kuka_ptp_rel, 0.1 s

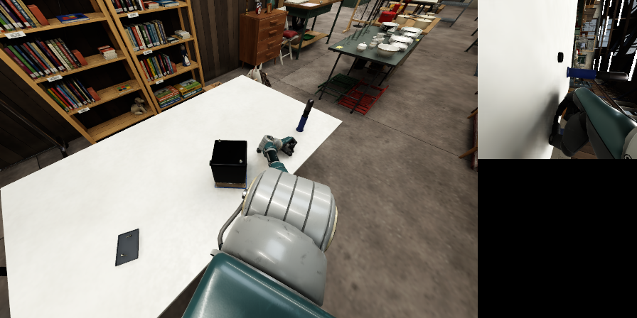R joints -4 32 51 53 -43 -66 32, 65 -756 3, -78 -12 -61, 9 -99 7, 6, tips 16 30 106, 18 59 108, 7 44 74, -10 41 66, -21 39 59. Torso joints 760. Base. Head -64 52. Camera 83 -73 714, 27 -55 -79, -90 -44 0

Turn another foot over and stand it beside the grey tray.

GRIP(4.4)
SET_index({index_x -0.7, index_y -1.9, index_z 0.7})
